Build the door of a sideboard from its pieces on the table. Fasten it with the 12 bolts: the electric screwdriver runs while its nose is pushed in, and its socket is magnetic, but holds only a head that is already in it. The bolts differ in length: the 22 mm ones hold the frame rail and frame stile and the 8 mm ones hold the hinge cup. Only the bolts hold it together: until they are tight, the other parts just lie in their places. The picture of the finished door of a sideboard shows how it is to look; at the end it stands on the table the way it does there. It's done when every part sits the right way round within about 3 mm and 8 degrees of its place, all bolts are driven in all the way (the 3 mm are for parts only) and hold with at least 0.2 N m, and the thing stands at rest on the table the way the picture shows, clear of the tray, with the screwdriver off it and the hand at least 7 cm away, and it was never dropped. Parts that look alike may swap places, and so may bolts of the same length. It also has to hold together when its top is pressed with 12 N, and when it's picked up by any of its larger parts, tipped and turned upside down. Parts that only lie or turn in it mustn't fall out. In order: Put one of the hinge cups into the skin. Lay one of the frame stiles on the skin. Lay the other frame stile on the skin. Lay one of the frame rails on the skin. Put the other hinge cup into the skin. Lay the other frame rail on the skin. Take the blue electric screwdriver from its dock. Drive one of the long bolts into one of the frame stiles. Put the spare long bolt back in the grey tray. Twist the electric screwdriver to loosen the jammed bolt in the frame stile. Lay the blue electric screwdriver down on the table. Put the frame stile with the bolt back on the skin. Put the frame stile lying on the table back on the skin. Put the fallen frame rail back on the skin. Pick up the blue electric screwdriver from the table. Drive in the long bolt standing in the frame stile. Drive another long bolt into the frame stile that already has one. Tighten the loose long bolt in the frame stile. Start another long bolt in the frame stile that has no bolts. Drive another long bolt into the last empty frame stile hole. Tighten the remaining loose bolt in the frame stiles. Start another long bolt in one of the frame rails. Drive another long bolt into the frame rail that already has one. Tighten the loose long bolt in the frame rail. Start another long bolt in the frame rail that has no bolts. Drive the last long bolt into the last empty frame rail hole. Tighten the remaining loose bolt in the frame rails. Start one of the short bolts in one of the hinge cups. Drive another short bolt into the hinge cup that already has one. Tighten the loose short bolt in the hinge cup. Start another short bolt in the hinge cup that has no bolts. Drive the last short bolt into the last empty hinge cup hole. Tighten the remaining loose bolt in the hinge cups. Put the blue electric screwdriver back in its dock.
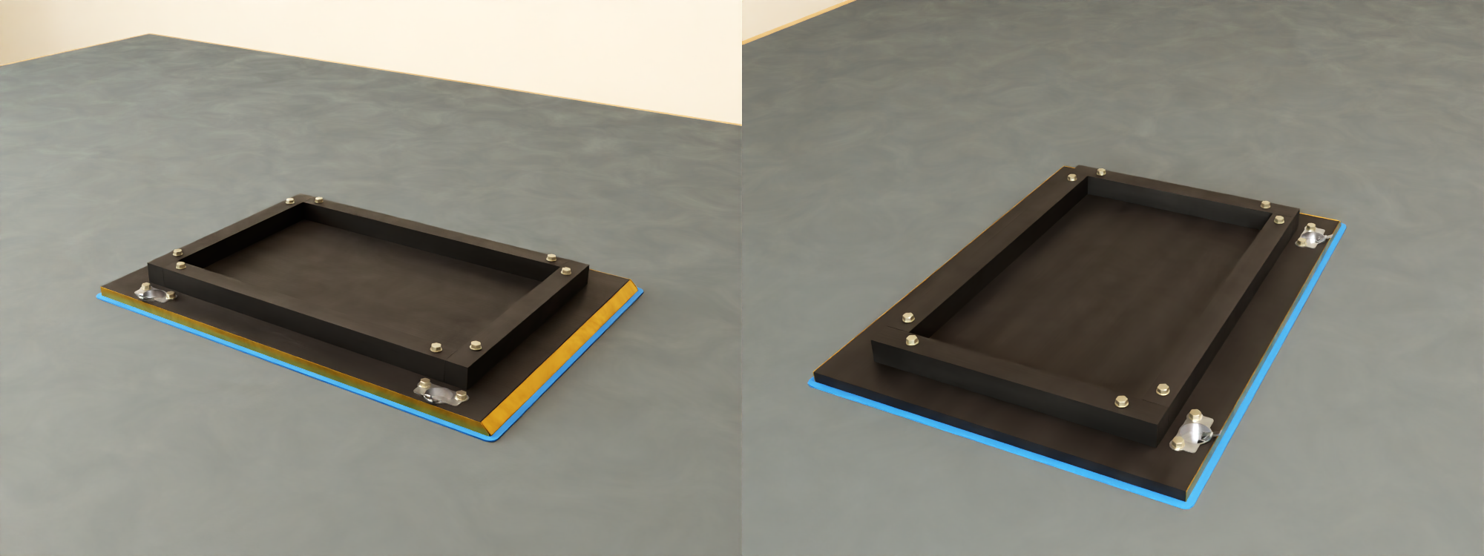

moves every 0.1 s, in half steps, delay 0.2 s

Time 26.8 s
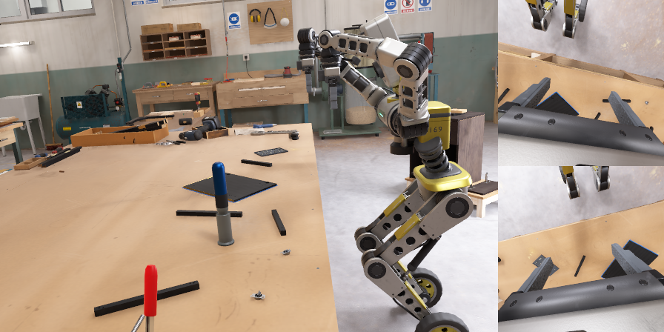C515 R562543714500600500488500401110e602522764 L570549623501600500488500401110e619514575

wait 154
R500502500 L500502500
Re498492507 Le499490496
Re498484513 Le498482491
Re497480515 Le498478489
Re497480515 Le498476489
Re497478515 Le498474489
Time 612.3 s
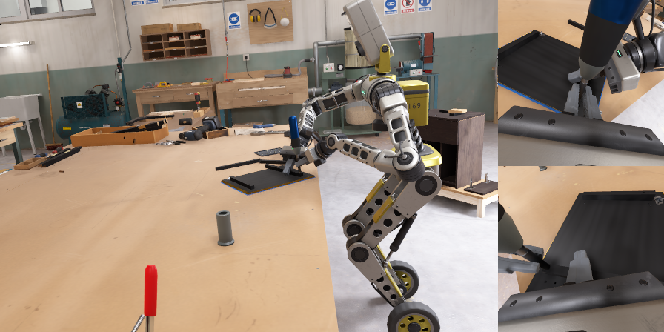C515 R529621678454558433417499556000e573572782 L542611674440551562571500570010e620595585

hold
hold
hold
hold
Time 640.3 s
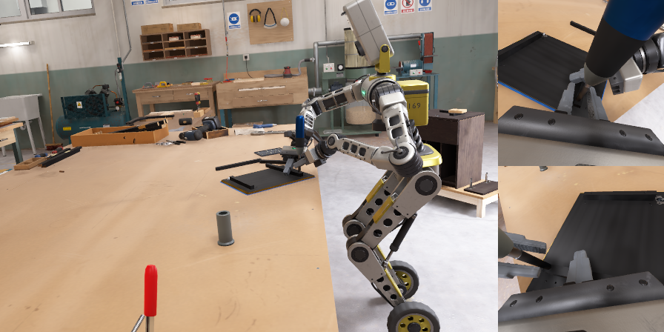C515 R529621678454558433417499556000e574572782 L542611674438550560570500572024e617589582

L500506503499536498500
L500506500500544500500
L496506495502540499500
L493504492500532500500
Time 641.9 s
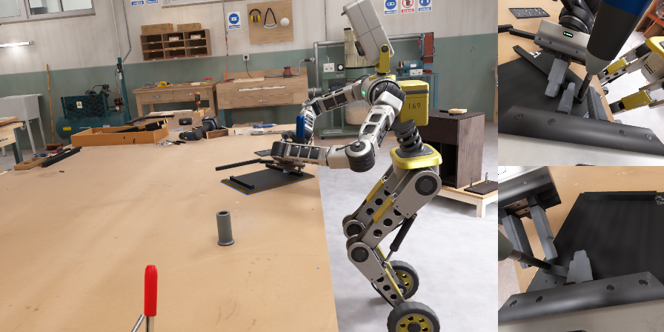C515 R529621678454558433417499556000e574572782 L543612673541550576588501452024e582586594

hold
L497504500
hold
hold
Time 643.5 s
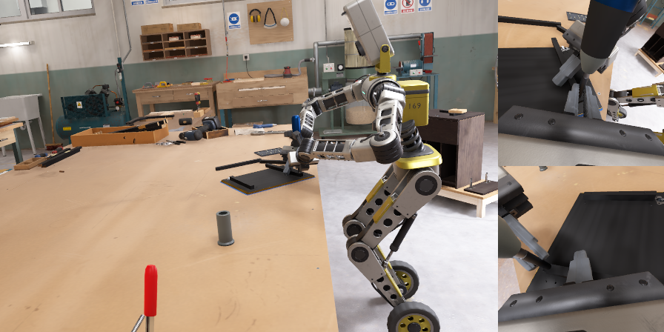C515 R529621678454558433417499556000e574572782 L543612673487551585599501514011e601575577

L487498501503466497500
L487498501503468497500e518524503
L487498503504462499500e537566515
L486496502504456499500e554602532
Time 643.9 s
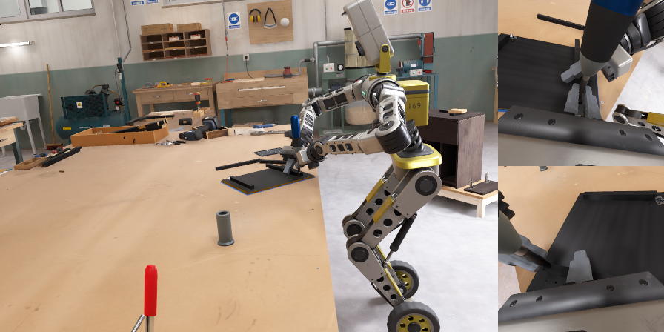C515 R530621678454558433417499556000e574572782 L543612673461552576589501545010e604568574

L485496497506458498500
L485496497506474498500
hold
hold
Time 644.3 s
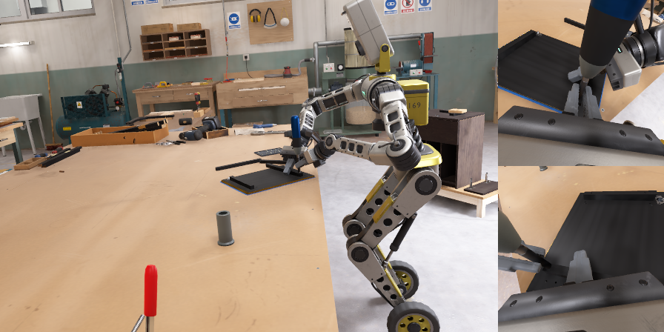C515 R530621678454558433417499556000e574572782 L542612673442551564575502566010e615586580

L487498498503496500500
hold
hold
hold
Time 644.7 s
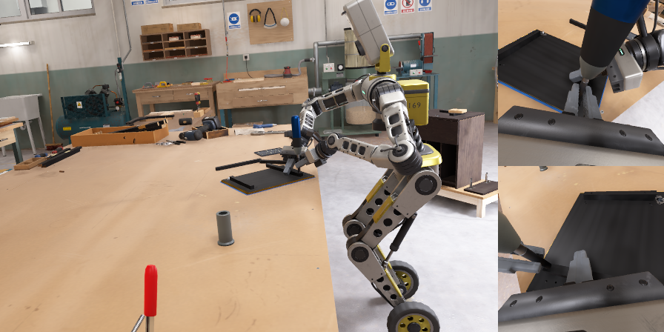C515 R530621678454558433417499556000e574572782 L542612673438551560570502571010e616588581

hold
hold
hold
hold
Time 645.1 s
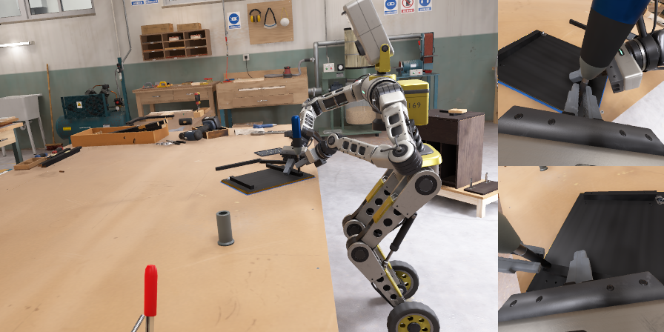C515 R530621678454558433417499556000e574572782 L542612673439551560571502571010e616588581

L487500498503498497514
hold
hold
L496502498
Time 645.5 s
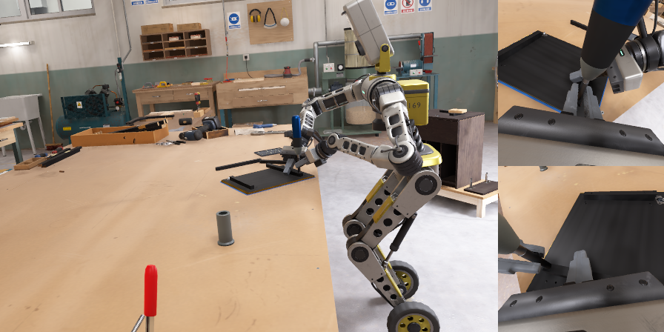C515 R530621678454558433417500556000e574572782 L541611673437551559570502572025e616588581

L497502500502504499500
L498504501502518499500
L501506504502534499500
L500506503500540500500
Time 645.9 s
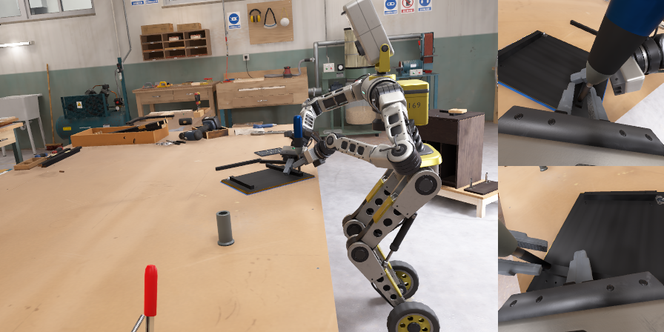C515 R530621678454558433417500556000e574572782 L541611673439551561571500570025e615587580

L499504498500538500500
L496504495500534500500
L497504497500532500500
L500504500500534500500
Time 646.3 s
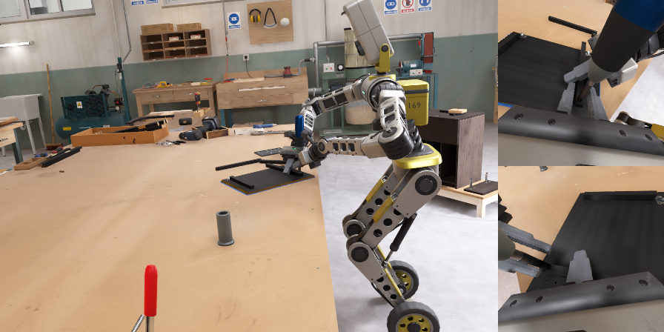C515 R530621678454558432417500556000e574572782 L542612674457551575587500550024e606571575

L501504502499544498500
L501504502500558497500
L501502502502566499500
L501498502503570500500
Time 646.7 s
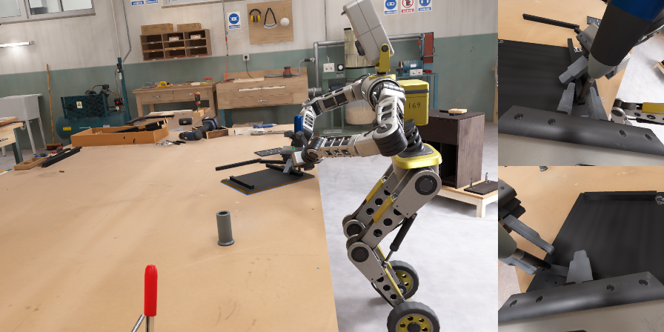C515 R529621678454558433417499556000e574572782 L542613674479551583597500525025e602572576

L504500502500570500500
L504502499500570500500
L503504497500570500500
L503504497499570498500
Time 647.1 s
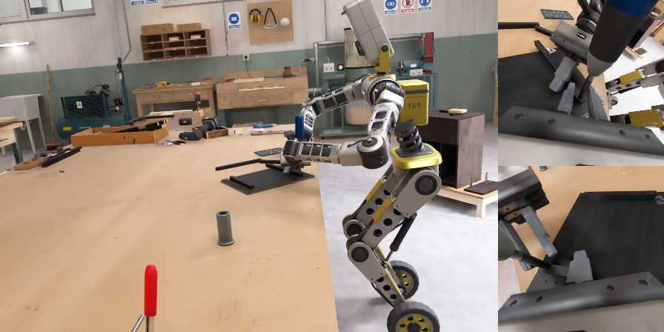C515 R530621678454558433417499556000e574572782 L542612674516550585598500482024e590583587

L502502499499552498500
L500502500499526498476
hold
hold
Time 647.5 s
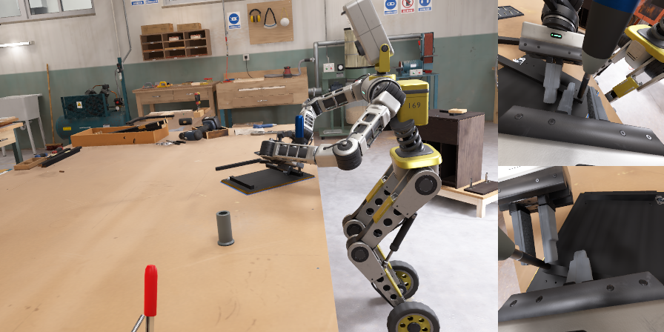C515 R530621678454557432417500556000e574572782 L543612673557550566576500435024e574586601

hold
L498504501500498500500
L497504503500482500500
L495504504500460500500
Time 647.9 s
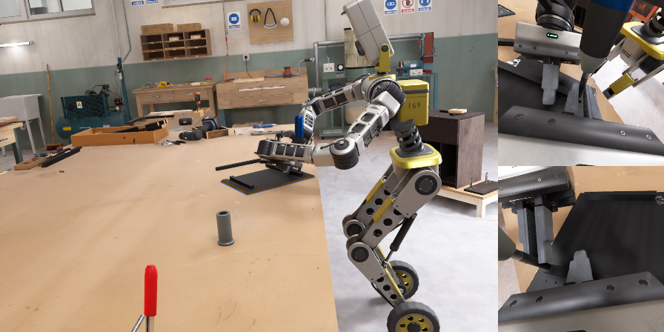C515 R529621678454558433417499556000e574572782 L543612673559550563573500432011e573586603

L494502505500444500500
L492502507502440499500
L490500506503438500500
L490500506503438500500
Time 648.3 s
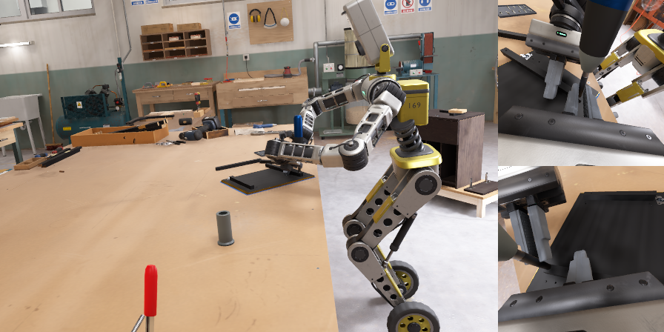C515 R529621678454558433417499556000e574572782 L543612673546551573584500446011e581585594

L488498508501438502500
L487500506501436502500
L484500503501436502500
L484500500502438499500
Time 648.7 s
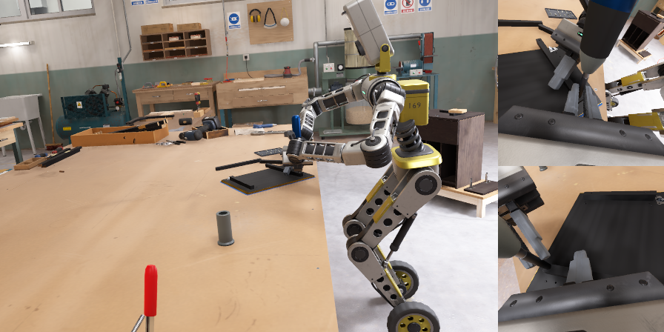C515 R529621678454558433417499556000e574572782 L543612673512551585599499487011e596580582

L483498499501444502500
L483498499501458502500
L484496500503466500500
L486496499504468499500e518524503
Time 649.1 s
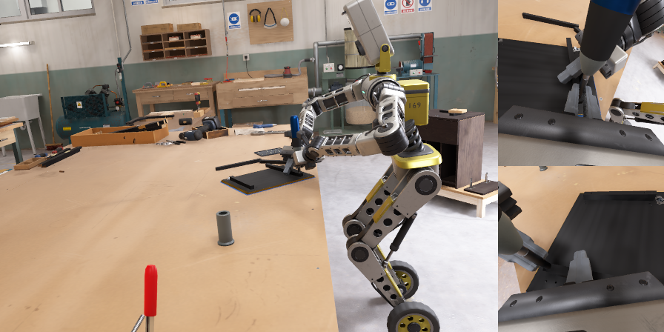C515 R530621678454558433417499556000e574572782 L543612673471552580594500534010e603569575

L486496502503466500500e535562512
L484496500503456500500
L483496496504452499500
L485496492504468499500
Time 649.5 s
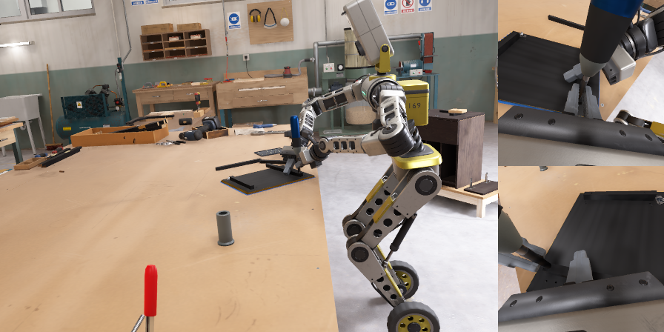C515 R530621678454558433417499556000e574572782 L543612674453552572584501554010e607573575

hold
hold
hold
L485498495
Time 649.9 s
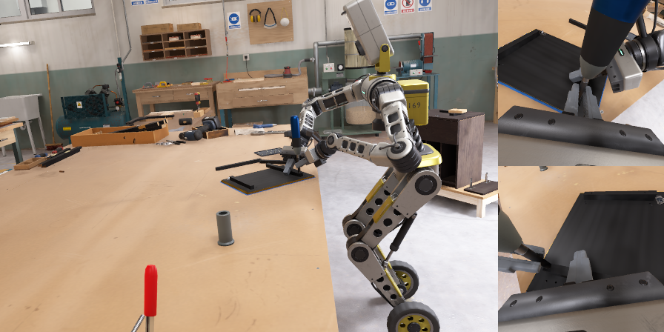C515 R530621678454558433417500556000e574572782 L542612673439551561571501570011e615585580

hold
hold
hold
hold
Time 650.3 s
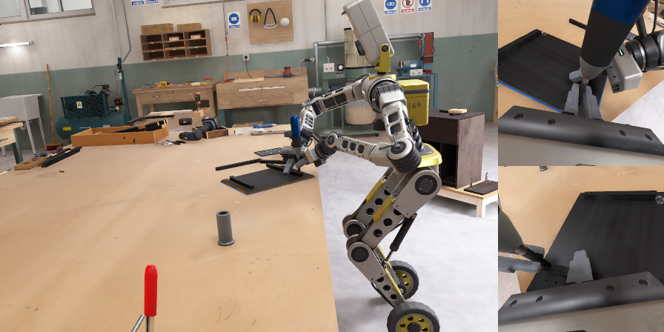C515 R530621678454558433417500556000e574572782 L542612673439552561571501570011e615585580

hold
hold
hold
hold
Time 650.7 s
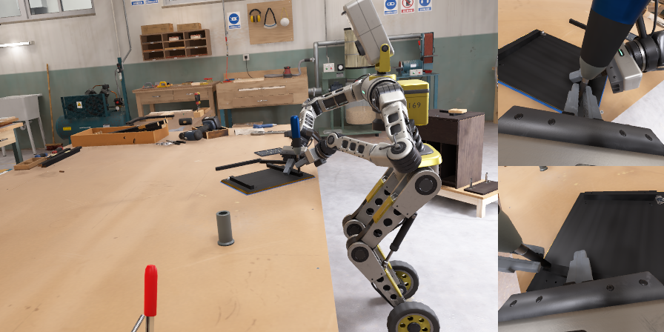C515 R530621678454558433417500556000e574572782 L542612673439551560571501571011e614585580

L485500495504498499514
hold
hold
hold
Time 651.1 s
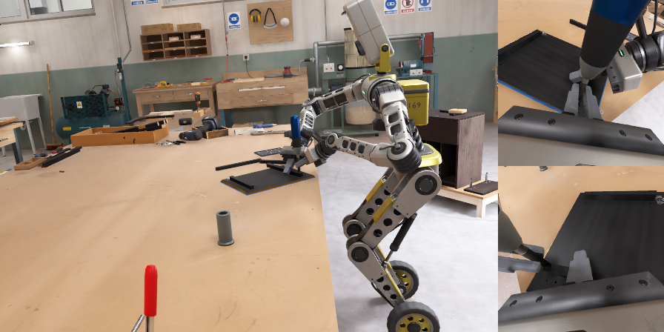C515 R530621678454558433417500556000e574572782 L542611673439551561571501571016e615586580

L497502500500506500500
L497504503500522500500
L500506503500536500500
L500506500500538500500
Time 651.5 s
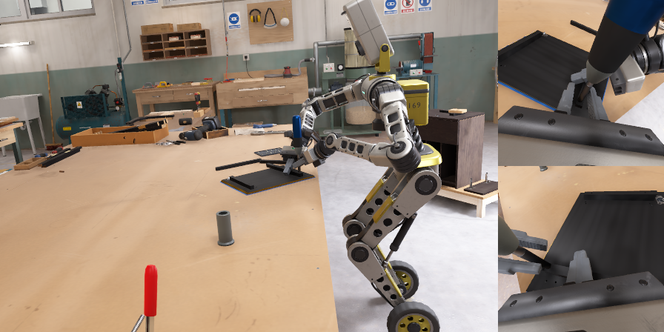C515 R530621678454558433417500556000e574572782 L541611673440551562571500570025e614584579

L500504500500536500500
L496504498499532498500e476472497
L496504498500530500500
L500506500502532499500
